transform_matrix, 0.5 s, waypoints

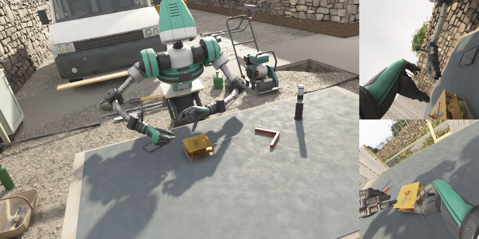R 558 -209 865, -3 92 -39, 99 -4 -15, 3, tips 15 33 124, 16 60 125, 6 43 75, -10 40 66, -21 39 60. L 543 -123 902, 49 -72 -49, 28 66 -70, 74, tips 15 -2 127, 23 -93 128, 5 -89 128, -11 -50 107, -21 -41 90. Base. Camera 1678 -369 1563, -87 16 -47, 26 96 -14
right matrix: 0.156 0.987 -0.026 0.558 0.394 -0.038 0.918 -0.209 0.906 -0.154 -0.395 0.865; gripper: 0.003; thumb: 0.015 0.033 0.124; index: 0.016 0.060 0.125; middle: 0.006 0.043 0.075; ring: -0.010 0.040 0.066; little: -0.021 0.039 0.060
left matrix: -0.826 0.281 0.488 0.543 -0.203 0.659 -0.724 -0.123 -0.525 -0.697 -0.487 0.902; gripper: 0.074; thumb: 0.015 -0.002 0.127; index: 0.023 -0.093 0.128; middle: 0.005 -0.089 0.128; ring: -0.011 -0.050 0.107; little: -0.021 -0.041 0.090
base: 0.000 0.000 0.000

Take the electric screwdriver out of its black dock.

right ring: -0.010 0.041 0.065; little: -0.021 0.039 0.059
left matrix: -0.826 0.281 0.489 0.543 -0.204 0.659 -0.724 -0.123 -0.526 -0.697 -0.487 0.902; gripper: 0.096; thumb: 0.015 0.012 0.123; index: 0.021 -0.106 0.125; middle: 0.004 -0.107 0.125; ring: -0.012 -0.107 0.122; little: -0.028 -0.105 0.103
